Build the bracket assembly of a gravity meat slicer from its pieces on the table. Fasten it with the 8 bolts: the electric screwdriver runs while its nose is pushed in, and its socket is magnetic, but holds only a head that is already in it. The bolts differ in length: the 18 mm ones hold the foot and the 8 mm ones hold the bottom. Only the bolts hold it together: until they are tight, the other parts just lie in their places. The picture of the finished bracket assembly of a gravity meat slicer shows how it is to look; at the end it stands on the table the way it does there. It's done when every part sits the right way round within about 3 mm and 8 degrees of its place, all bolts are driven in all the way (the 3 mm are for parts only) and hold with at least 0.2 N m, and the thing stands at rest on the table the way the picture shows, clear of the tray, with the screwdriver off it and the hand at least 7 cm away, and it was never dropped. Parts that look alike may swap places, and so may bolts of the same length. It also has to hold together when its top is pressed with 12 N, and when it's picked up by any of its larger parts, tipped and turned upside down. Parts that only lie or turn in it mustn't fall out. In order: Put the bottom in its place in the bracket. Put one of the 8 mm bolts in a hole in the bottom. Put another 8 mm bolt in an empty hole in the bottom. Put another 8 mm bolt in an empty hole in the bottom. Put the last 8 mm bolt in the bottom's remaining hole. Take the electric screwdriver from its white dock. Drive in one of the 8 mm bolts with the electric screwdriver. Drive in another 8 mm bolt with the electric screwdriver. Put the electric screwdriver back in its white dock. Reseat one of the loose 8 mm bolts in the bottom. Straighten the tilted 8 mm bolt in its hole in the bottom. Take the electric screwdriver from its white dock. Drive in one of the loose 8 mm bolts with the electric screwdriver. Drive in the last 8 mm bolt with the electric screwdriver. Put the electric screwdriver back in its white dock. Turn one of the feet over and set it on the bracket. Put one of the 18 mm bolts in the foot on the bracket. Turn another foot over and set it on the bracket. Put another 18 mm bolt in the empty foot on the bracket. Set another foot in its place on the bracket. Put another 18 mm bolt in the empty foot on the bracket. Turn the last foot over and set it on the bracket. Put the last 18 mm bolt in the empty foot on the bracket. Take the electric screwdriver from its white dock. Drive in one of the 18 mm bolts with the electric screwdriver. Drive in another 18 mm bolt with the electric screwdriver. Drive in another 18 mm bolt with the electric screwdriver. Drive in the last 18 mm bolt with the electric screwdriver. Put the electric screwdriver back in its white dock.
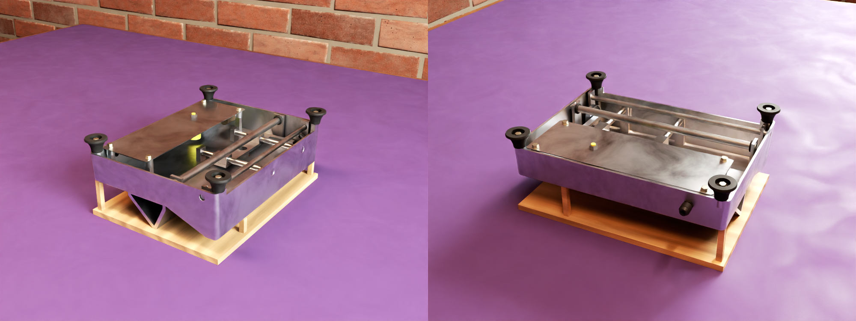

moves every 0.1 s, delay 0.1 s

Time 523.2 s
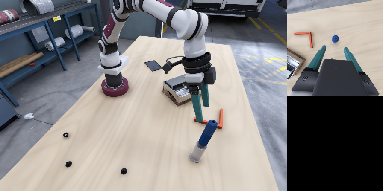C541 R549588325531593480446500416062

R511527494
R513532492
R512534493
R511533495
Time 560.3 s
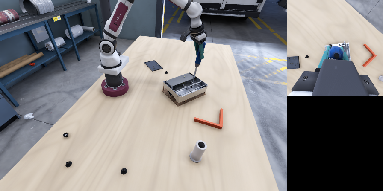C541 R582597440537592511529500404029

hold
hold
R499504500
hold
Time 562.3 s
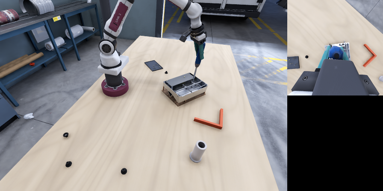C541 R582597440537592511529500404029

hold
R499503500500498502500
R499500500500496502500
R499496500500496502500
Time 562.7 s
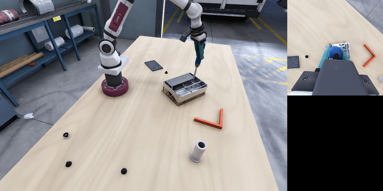C541 R582597440537592512530500405029

R499492501
R499492500
hold
hold
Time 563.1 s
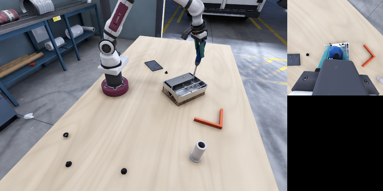C541 R581595440535593513533501406029

hold
hold
hold
hold
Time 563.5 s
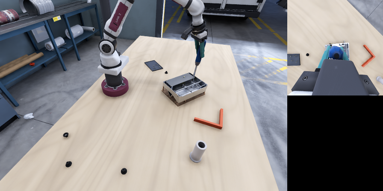C541 R582595440535593513533501406029

hold
hold
hold
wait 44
R499497500
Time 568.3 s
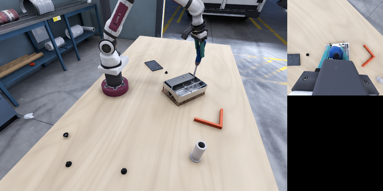C541 R582595440535593513533501406029

R498491500500499499500
R492487498500497499500
R480490496500493500500
R468495494500488500500
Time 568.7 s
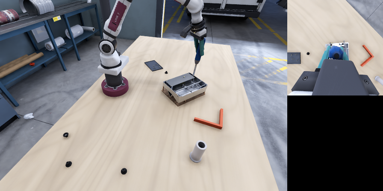C541 R579591440535593514536500407029

R457498493500483500500
R451499492500481501500
R449499491500480501500
R452500491499480501500
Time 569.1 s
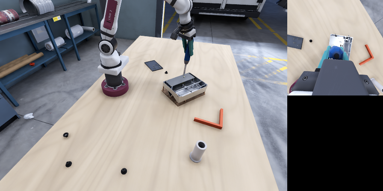C541 R558591436531592523560500420029

R458500492499483501500
R466500494500486501500
R475499495500489501500
R482498497500492501500
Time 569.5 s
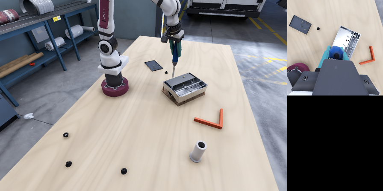C541 R544591433525592529575500434029

R487499498500495501500
R491499499500496500500
R494499499
R496500499500499500500
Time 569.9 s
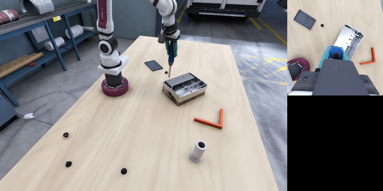C541 R539590433524592530579500439029

R498501499500499501500
R499500499
hold
R499500500
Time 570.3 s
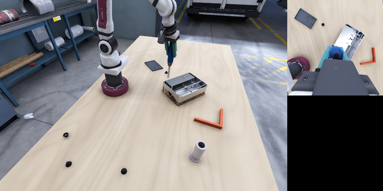C541 R539591433522593530579501439029

hold
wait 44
R500500499
R499502499
R499505499
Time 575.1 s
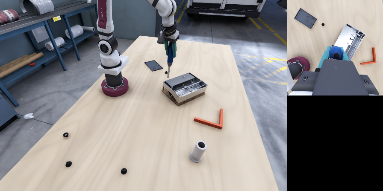C541 R539591432522593530579501439029

R499505498
R498504498
R498504499
R499503499
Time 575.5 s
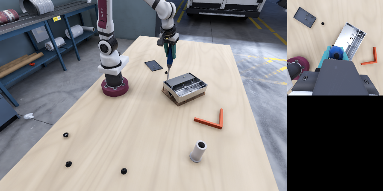C541 R538593432522593530579501439029

hold
R500500499
R500500500
hold
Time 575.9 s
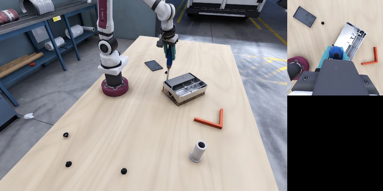C541 R538595432522593530579501439029

hold
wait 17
R499499500499500500500
hold
R500499501
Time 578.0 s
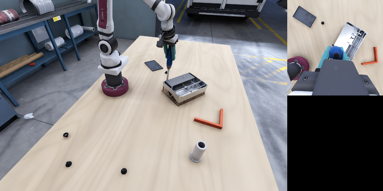C541 R538595432522593530579500439029

hold
hold
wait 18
R499499500
hold
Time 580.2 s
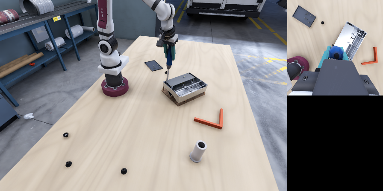C541 R538595432522593529579500439029

hold
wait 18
R500500500
R500501500
R500502500
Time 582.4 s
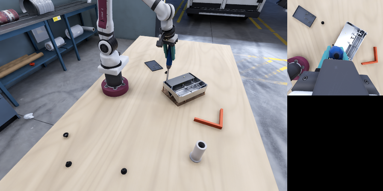C541 R538595432522593529579500439029

hold
R499501500
hold
hold
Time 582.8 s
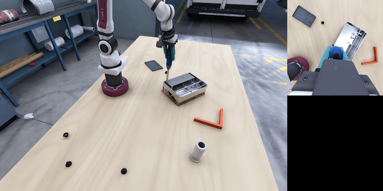C541 R537595432523593529579500439029

R500500500
hold
hold
hold
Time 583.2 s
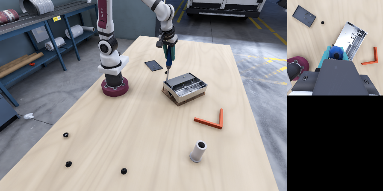C541 R538595432523593529579500439029

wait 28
R499501501
hold
R500500500
R500500500
hold
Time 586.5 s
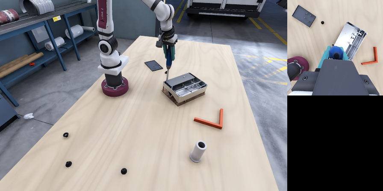C541 R537595432523593529579500439029

hold
hold
hold
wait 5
R500500500
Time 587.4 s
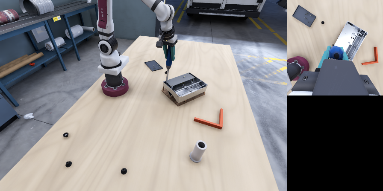C541 R537596432522593529579500439029

hold
hold
R500501500
hold
R500500500
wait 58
R500500500500503500500
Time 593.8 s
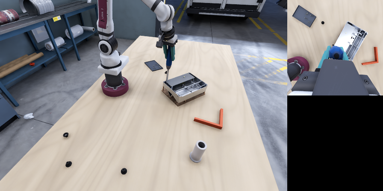C541 R537596432522593529579500439029

R500500499500510500500
R500500499499517500500
R501500499499520500500
R501500499500520500500
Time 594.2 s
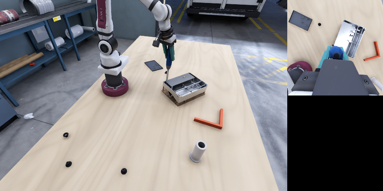C541 R538596432528593525568500426029

R500500499500520500500
R500500499499520500500
R500500499500520500500
R501500499500520500500
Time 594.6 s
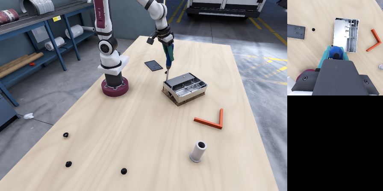C541 R538596432534593516544499410029

R500500499500520500500
R500500499500516500500
R500500499500509500500
hold
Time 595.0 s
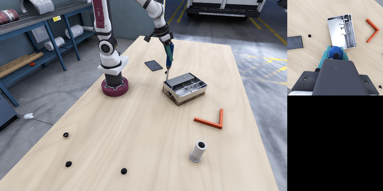C541 R538596431537593507520499402029

R500500500
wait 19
R500502500
R500503500
R500504500
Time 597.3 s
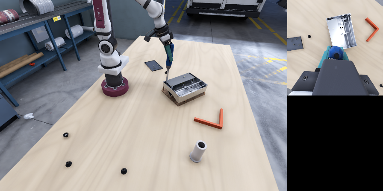C541 R538596431537593506519499402029

hold
R500504500
hold
R500504500
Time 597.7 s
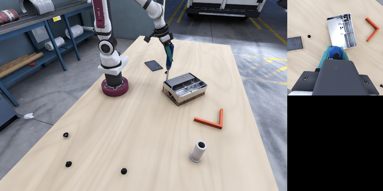C541 R538596431537593506519499402029

hold
hold
hold
hold
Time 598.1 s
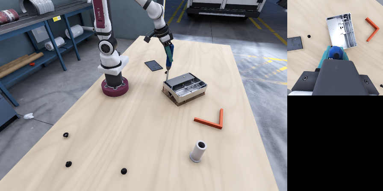C541 R538597431537593506519499402029

hold
hold
hold
hold
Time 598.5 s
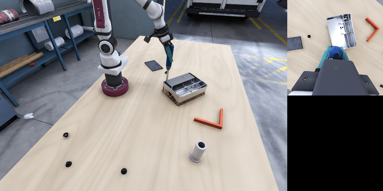C541 R538597431537593506519499402029

hold
hold
R500503500
hold
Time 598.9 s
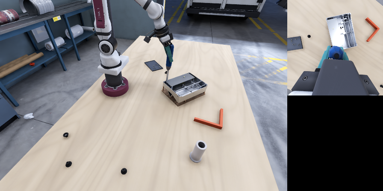C541 R538597431537593507519499402029

R500503500
hold
hold
R500503500
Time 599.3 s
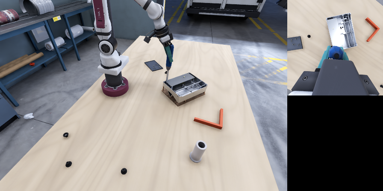C541 R538597431537593507519499402029

hold
hold
hold
hold
